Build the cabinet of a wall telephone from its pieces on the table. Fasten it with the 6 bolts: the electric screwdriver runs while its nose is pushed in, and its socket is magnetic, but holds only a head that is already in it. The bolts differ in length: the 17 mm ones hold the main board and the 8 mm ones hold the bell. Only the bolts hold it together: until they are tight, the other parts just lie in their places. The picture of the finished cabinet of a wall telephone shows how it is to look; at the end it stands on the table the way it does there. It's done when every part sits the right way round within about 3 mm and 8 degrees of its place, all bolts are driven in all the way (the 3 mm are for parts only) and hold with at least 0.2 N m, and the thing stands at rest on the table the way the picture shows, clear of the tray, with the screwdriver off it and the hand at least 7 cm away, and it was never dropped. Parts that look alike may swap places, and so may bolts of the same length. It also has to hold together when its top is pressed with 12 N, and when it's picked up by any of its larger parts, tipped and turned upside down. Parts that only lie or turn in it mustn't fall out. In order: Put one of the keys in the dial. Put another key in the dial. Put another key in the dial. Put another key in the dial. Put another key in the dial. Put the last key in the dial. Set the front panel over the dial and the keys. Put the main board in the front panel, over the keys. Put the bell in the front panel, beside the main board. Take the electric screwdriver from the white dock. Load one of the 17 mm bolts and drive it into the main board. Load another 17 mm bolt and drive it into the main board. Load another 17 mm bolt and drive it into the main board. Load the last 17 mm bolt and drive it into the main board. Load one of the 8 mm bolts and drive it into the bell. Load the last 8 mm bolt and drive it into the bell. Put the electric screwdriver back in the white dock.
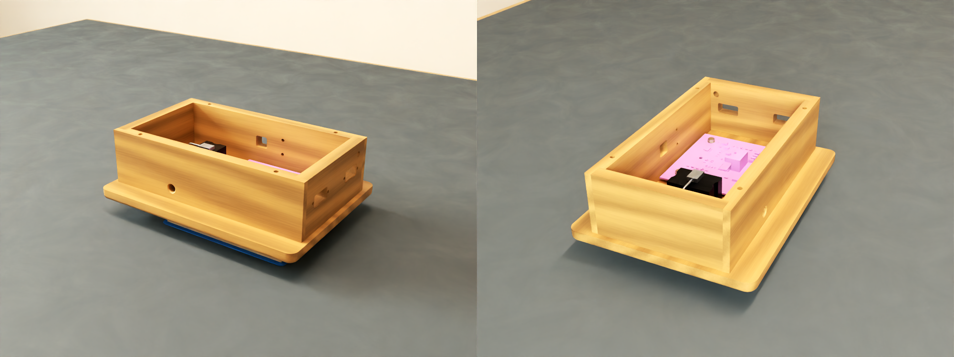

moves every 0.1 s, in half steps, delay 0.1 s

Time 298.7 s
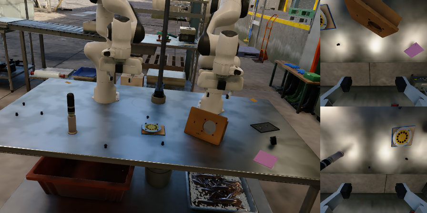C524 R461601550500600500600500495080e424508656 L576604529500600500600500495080e598509638

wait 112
R501502498500498500500
R502518489501490503500
R501534479502480504500
R503550472502472504500
R504556463501466506500
R506568457503460507500
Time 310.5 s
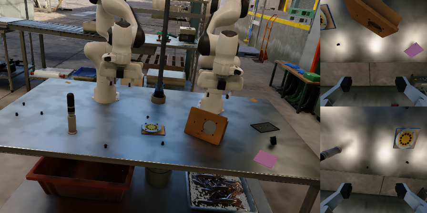C524 R461607546498600501600502509080e426509649 L576604529500600500600500495080e598509638

R506576452503454507500
R509582451505452508500
R508584453505450508460
R508584453506450506460
R506580448506452506460
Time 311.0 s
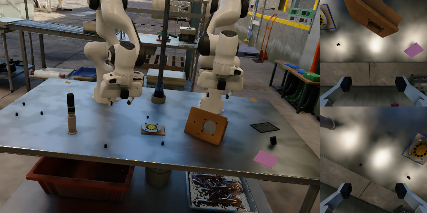C524 R463628534490599504586507550080e431515627 L576604529500600500600500495080e598509638

R508582446506452506460
R508584446507450507500
R508584446507452507500
R506580448509454505500
R506570452509458505500
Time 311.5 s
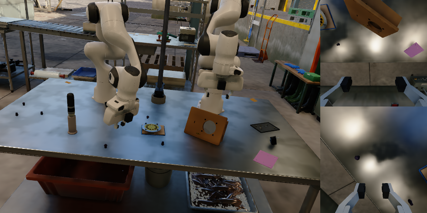C524 R465650519482598505554505584030e435530605 L576604529500600500600500495080e598509638

R505562458507464504500
R504550467505470503500
R501540475503476502500
R501522484502486501500
hold
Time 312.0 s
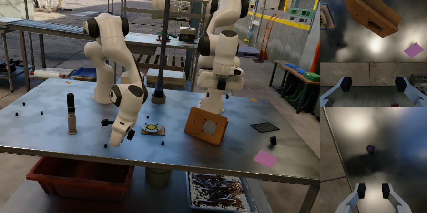C524 R466666509476597506524500597030e438545592 L576604529500600500600500495080e598509638

hold
hold
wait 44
R497500501498504499500
R490496501495514497500
R481494505493526493500
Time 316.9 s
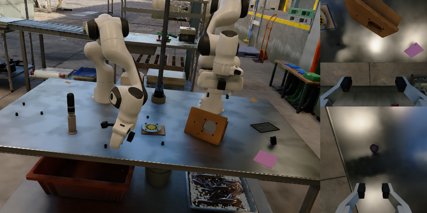C524 R466667509477597506523500597030e438545592 L576604529500600500600500495080e598509638

R471494508491538488500
R463492510490546486496
R459490510491552485500
R459490510490554482500
R461496509491548485500
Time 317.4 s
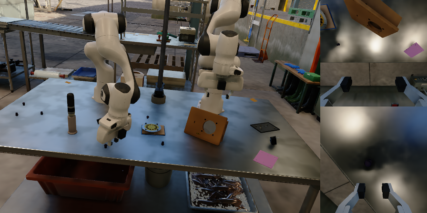C524 R458665511488599504557504582029e432540595 L576604529500600500600500495080e598509638

R470502507496538488500
R478510505498528492500
R485516505499518494500
R495520504499508497500
R497518501
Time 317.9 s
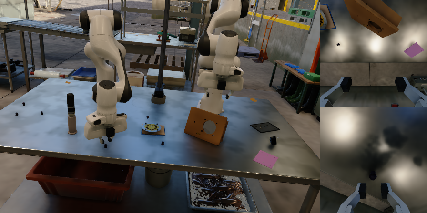C524 R451666512499600500581500558026e428537596 L576604529500600500600500495080e598509638

R500514500
R500512500
hold
hold
hold
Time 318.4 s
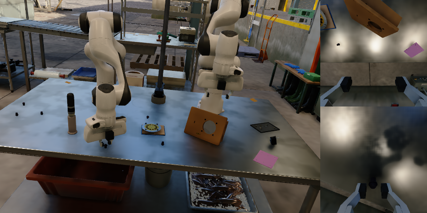C524 R450670513500600501582500557026e428539594 L576604529500600500600500495080e598509638

hold
hold
hold
hold
hold
hold
hold
hold
hold
hold
hold
hold
hold
hold
hold
R497500501
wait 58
R501500498498500499474
hold
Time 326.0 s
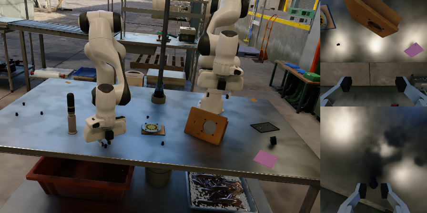C524 R450669513500600500582500557026e428539594 L576604529500600500600500495080e598509638

hold
hold
hold
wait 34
R500494500 L492502505500502507500
R500484500 L474508515500504519500
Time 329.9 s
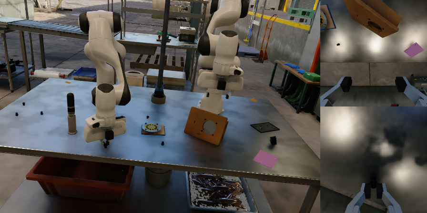C524 R450669512500600500582500557010e428539594 L576604529500600500600501495080e598509638

R500470500500502500500 L456514525499508532500
R503464502501504498500 L443520531499510544500
R510456506502506492500 L433522536500512554500
R518454516502514485500 L421524541499514563500
R527452524503524476500 L414524544496512568460
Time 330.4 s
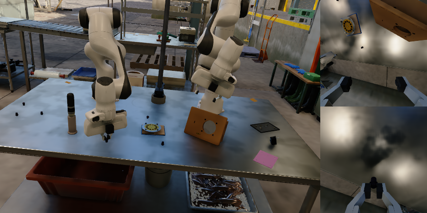C524 R452660514504600500584496554010e427535598 L561608536462593502591538485080e599508641

R536456534504530467500 L411526549495512570460
R543458541506538459500 L410526550495512570460
R551462548512544453500 L413526550492510570460
R553464551517544449500 L416524549490508569473
R555466552521544447500 L420520549491506565500
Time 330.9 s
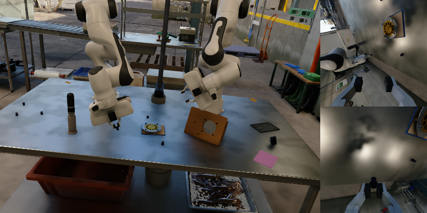C524 R463649524538593499590463522010e420526607 L537615550414552505549583473040e598509636

R556464554525542445500 L425516545493504557500
R558460555529538445500 L431514540493502545500
R556458554534536446500 L439510530495500535500
R557460552535532447500 L447508521498500522500
R556460551538528446500 L457508513500500512500
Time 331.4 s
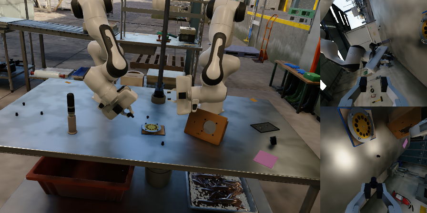C524 R478638539577564497562425476010e412521614 L519619560401512505510594466024e591513622

R555460552541524445500 L465504504500500504500
R552462553544520445500 L476502501
R555460552546516444500 L487502502
R552460549544510447500 L497502501500500500500
R544462543539506451500
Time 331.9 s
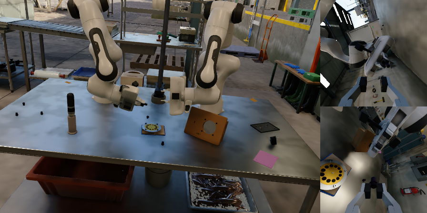C524 R493628553598522495514424436010e407521616 L512620561401509505506594466024e587515619

R536468536533504457500
R530474531528502466500
R521482523520500475500
R509492512510500487500
hold
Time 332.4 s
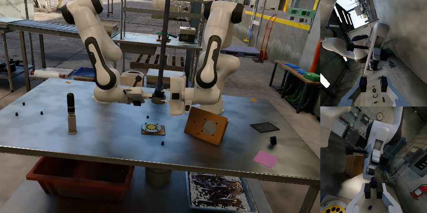C524 R501621561600492494491443419010e400527611 L512620561401509505506594466024e587515619

hold
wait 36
L491500499
L482502498499502502500
L476502501
L473502502497502501500
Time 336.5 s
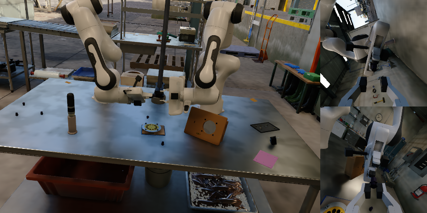C524 R501621561599492494491443419010e400527610 L510620561401508506506594465024e587515618

L470502503497502501500
L474504500
L480502502
L486500503
L493500503500500500500
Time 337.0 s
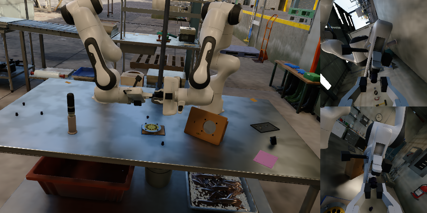C524 R501621561599492494491443419010e400527610 L503620561401508507505593464024e584517617

hold
L500500500500500500476
hold
hold
hold
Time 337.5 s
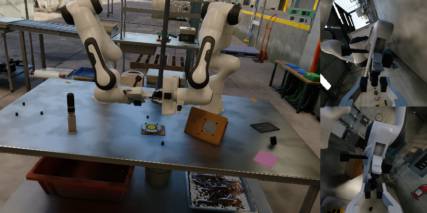C524 R501621561599492494491443419010e400527610 L502620561401508507505593464016e584517617

hold
hold
hold
hold
hold
hold
hold
hold
R501502498
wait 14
R500502500500500500514
hold
hold
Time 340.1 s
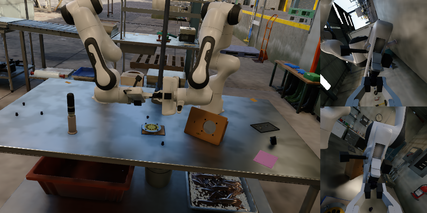C524 R501621561599491494491443419010e400527610 L502621561401508507505593464010e584517617

hold
hold
hold
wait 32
R496500500 L503500499
R483502501 L512502500
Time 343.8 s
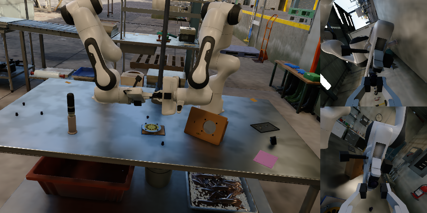C524 R501621561599492494491443419024e400527610 L502620561401508507505593464010e584517617

R469504500 L522504499499500497500
R461506499500500504500 L523508498496500491500
R453506497498500511500 L517514496494502482500
R448506494496498521500 L509526496493502470500
R441508489494498532500 L504540498490502459500
